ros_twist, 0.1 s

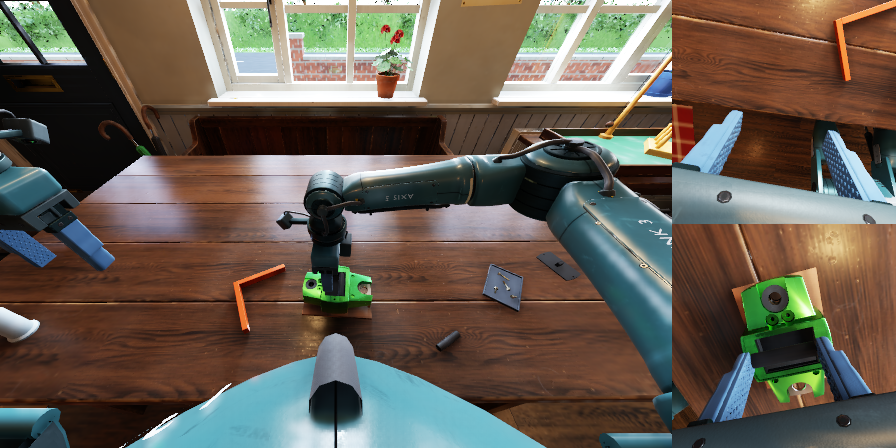R 399 15 100, -1 -1 -100, 100 -8 -1, 59. L 296 348 284, -1 -1 -100, -7 -100 1, 76. Base. Head 0 43. Camera 112 0 516, 73 0 -68, 0 -100 0

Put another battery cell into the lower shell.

right_twist: {linear: {x: 0.001, y: 0.006, z: -0.012}, angular: {x: 0.00, y: 0.00, z: 0.00}}
right_gripper: {position: 0.049}
left_twist: {linear: {x: 0.000, y: 0.000, z: 0.000}, angular: {x: 0.00, y: 0.00, z: 0.00}}
left_gripper: {position: 0.076}
cmd_vel: {linear: {x: 0.000, y: 0.000}, angular: {z: 0.00}}
head: {pan: 0.00, tilt: 0.00}
